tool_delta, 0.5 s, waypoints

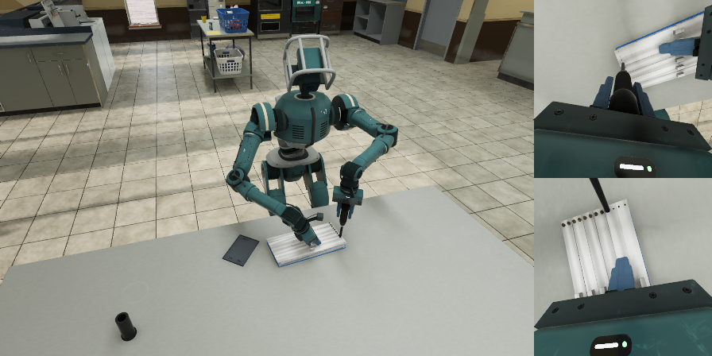R 209 958 921, 57 81 15, 28 -1 -96, 0. L 312 846 964, 0 100 -1, -97 0 24, 35. Base. Camera 999, 0 57 82, 100 0 0

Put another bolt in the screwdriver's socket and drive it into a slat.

R497499503501499500500 L499500505500499500465 B500500500
